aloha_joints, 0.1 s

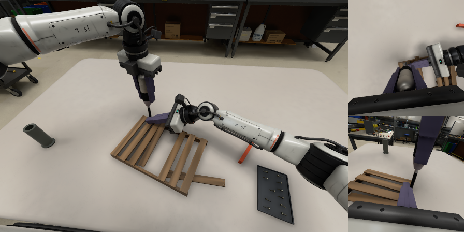R joints 58 16 -77 76 -80 31 -48, 524 156 46, 15 87 -47, 98 -17 0, 0. L joints 98 29 -93 79 -84 90 27, 545 155 159, 4 -1 -100, -40 -92 0, 36. Torso joints 300. Base. Head 6 48. Camera 148 8 507, 67 7 -74, 11 -99 0
[1.718, 0.514, -1.630, 1.387, -1.469, 1.569, 0.463, 0.28, 1.007, 0.283, -1.352, 1.318, -1.393, 0.546, -0.832, 0.00, 0.300, 0.000, 0.000, 0.000, 0.111, 0.838]

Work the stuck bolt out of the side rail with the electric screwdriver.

[1.720, 0.538, -1.627, 1.428, -1.481, 1.548, 0.478, 0.00, 1.011, 0.278, -1.374, 1.300, -1.413, 0.552, -0.813, 0.00, 0.299, 0.000, 0.000, 0.000, 0.112, 0.838]
